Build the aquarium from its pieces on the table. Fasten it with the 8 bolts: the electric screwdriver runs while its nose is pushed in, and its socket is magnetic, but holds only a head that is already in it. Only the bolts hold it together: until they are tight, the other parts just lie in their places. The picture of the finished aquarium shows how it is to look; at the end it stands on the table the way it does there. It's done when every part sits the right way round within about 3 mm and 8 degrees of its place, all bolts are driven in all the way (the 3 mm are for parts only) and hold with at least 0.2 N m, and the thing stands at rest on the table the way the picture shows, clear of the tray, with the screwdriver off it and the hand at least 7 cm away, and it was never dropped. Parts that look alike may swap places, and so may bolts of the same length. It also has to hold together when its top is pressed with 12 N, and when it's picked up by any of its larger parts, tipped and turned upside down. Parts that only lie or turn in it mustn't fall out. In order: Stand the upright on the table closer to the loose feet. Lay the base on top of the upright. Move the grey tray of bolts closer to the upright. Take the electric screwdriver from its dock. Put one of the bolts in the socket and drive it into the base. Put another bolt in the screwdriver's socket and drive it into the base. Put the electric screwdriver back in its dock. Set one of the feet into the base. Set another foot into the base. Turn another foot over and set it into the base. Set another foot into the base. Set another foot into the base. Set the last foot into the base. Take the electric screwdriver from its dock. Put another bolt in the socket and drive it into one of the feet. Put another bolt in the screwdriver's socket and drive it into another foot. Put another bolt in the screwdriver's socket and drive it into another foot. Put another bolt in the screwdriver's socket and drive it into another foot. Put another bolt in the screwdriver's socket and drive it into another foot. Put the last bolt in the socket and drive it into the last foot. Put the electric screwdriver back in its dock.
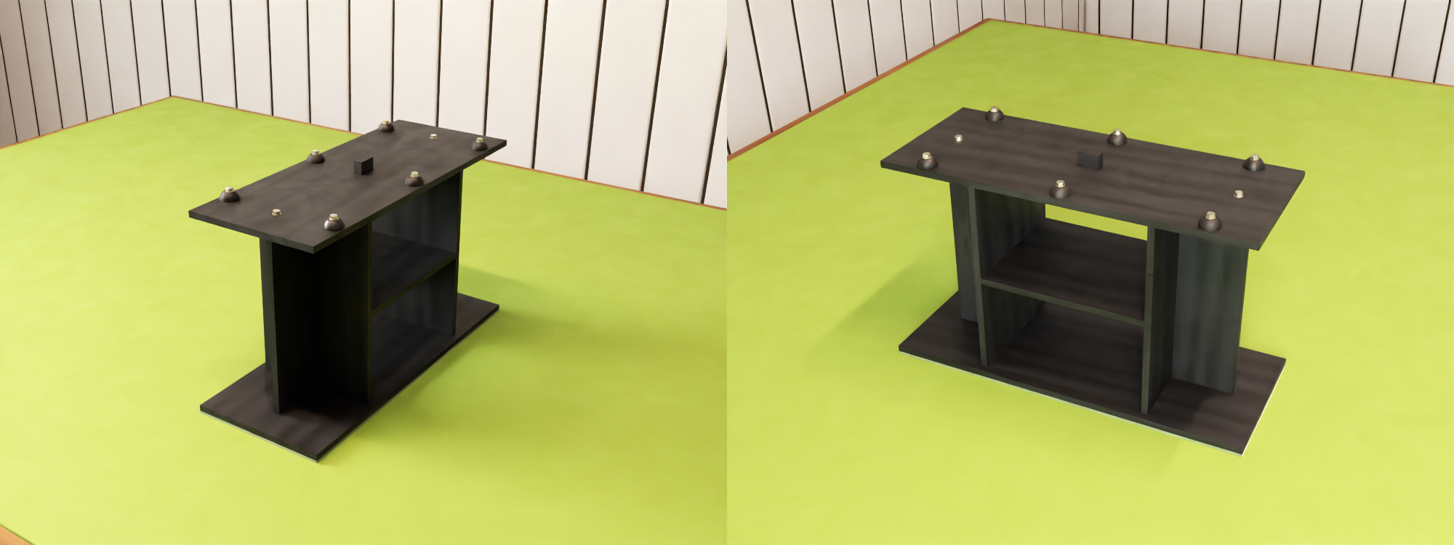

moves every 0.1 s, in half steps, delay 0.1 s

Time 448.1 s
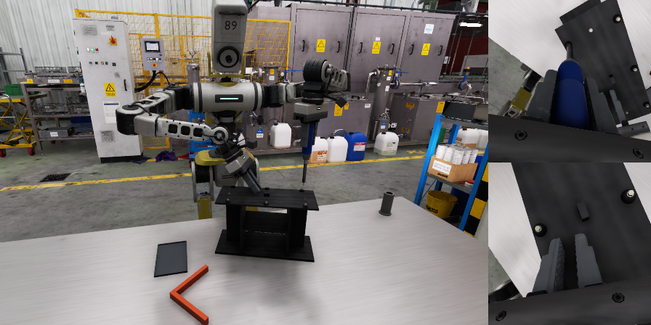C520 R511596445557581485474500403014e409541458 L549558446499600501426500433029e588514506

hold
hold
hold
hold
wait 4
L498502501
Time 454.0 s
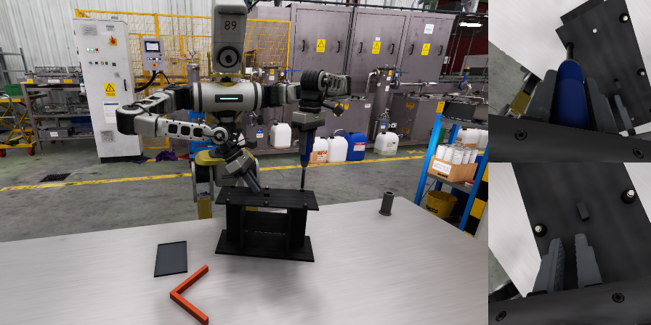C520 R511596445557581485474500403014e409541458 L548564448499600501426500433029e589517506

hold
hold
hold
hold
L502510499
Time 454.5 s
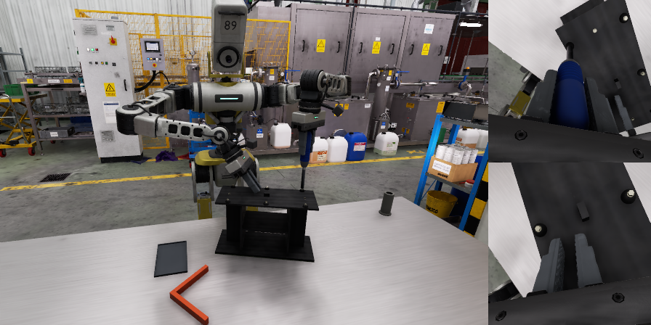C520 R511596445557581485474500403014e409541458 L548564448500600501426500433029e589517506

hold
hold
hold
L500510500
hold
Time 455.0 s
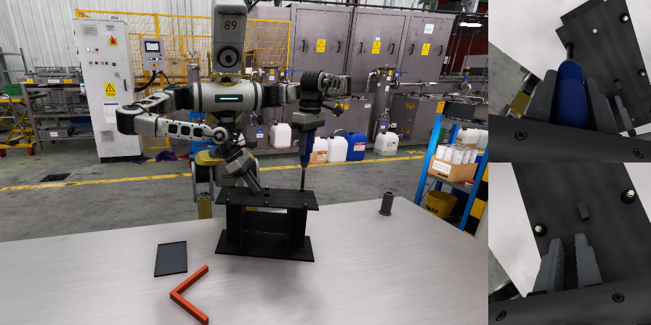C520 R511596445557581485474500403014e409541458 L548565448500600501426500433029e589517506

hold
L502510499
hold
hold
hold
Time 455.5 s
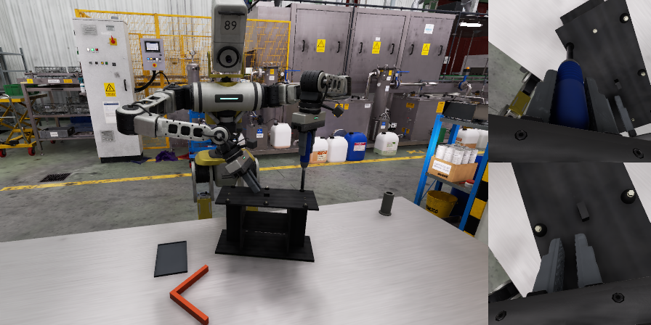C520 R511596445557581485474500403014e409541458 L548565448499600501426500433029e589518506

hold
L500510497
hold
hold
L500510500
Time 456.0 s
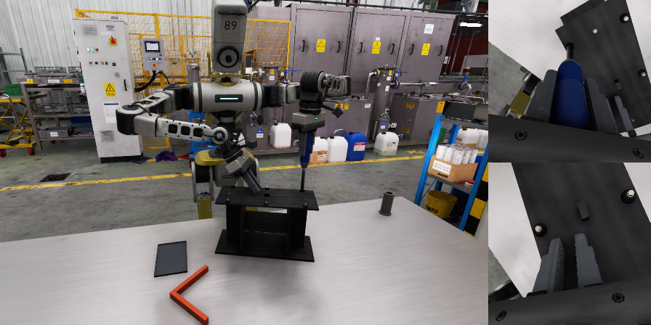C520 R511596445557581485474500403014e409541458 L548565448500600502426501433029e589518506

hold
hold
hold
L502510499
hold
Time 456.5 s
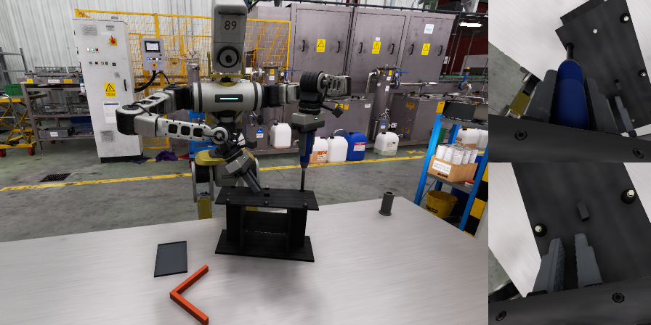C520 R511596445557581485474500403014e409541458 L548565448500600501426501433029e589518506

hold
hold
hold
hold
hold
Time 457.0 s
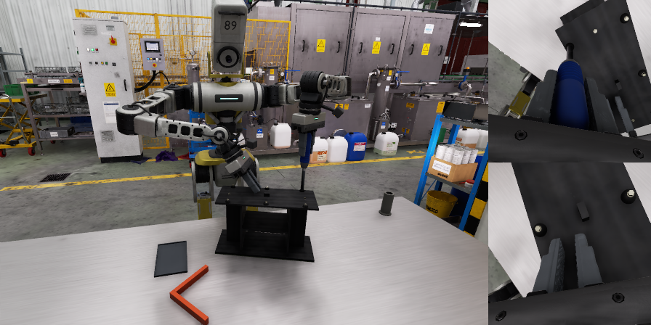C520 R511596445557581485474500403014e409541458 L548565448499600501426500433029e589518506

hold
hold
hold
hold
hold
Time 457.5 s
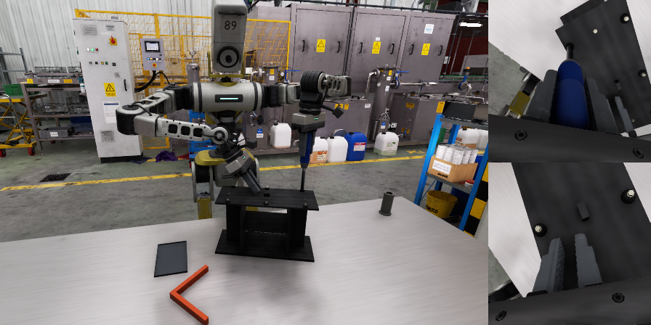C520 R511596445557581485474500403014e409541458 L548565448499600501426500433029e589518506

hold
hold
L499502498
L499496498
hold
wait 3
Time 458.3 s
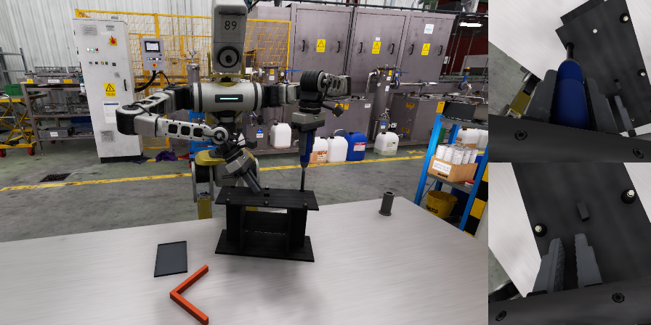C520 R511596445557581485474500403014e409541458 L548565448500600501426501433029e589517506

hold
L500496500
L500488500e500488503
L500474500
L500458500
L500458500
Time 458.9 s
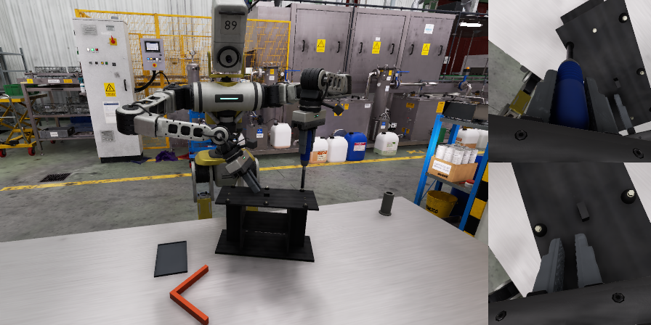C520 R511596445557581485474500403014e409541458 L548561448499600501426500433029e588515506

L500462500
L500470500
L502480499
L502490499
hold
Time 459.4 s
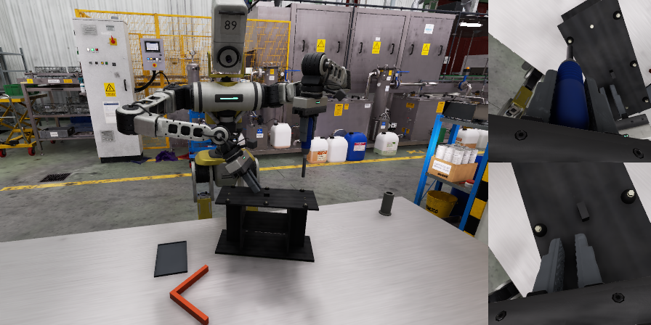C520 R511596445557581485474500403014e409541458 L548553448499600501426501433029e587512506

hold
hold
hold
hold
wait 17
R500502500 L505500503
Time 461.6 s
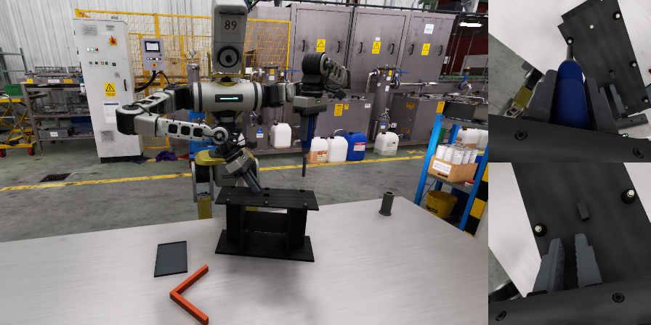C520 R511596445557581485474500403014e409541458 L548553448499600501426500433029e587512506

R500494500 L515504506500496500500
R494486499501502502500 L530508514500490500500
R486478499501504502500 L544510521500486500500
R468476496504510505500 L560514528500482500500
R451476494505516506500 L571518535500480500500e539510553
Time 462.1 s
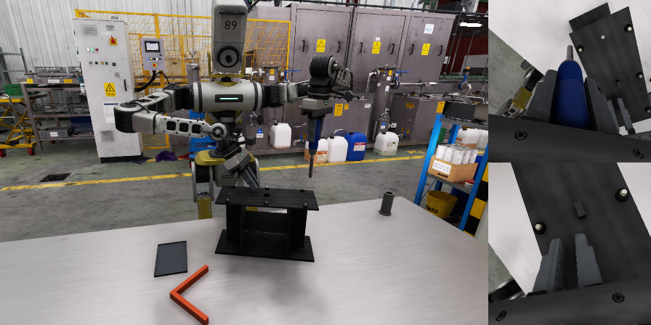C520 R508592445555582484470501405014e406538459 L558556452499600501433500425029e594515513

R430480491509522508500 L580522537502476499500
R412486488510526509500 L584522539502474499500
R399494485510530509500 L586524538500474500500
R393498485510534512500 L586524538500474500500
R391498484510536512500 L587524539500474500500
